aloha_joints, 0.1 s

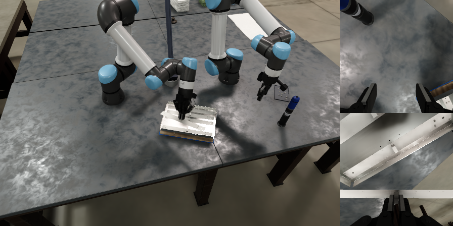R joints 39 10 115 139 118 -88, 470 -64 173, 44 -24 -86, 78 58 24, 7. L joints -14 -10 117 106 90 -159, 481 384 230, 0 -1 -100, 57 -82 1, 60. Camera 1227 -321 1076, -65 16 -74, 24 97 0
[-0.239, -0.181, 2.037, 1.856, 1.572, -2.778, 0.70, 0.675, 0.173, 2.009, 2.419, 2.055, -1.538, 0.08]

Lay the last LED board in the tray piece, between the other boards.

[-0.239, -0.182, 2.038, 1.856, 1.571, -2.779, 0.70, 0.743, 0.200, 1.989, 2.406, 2.084, -1.699, 0.00]
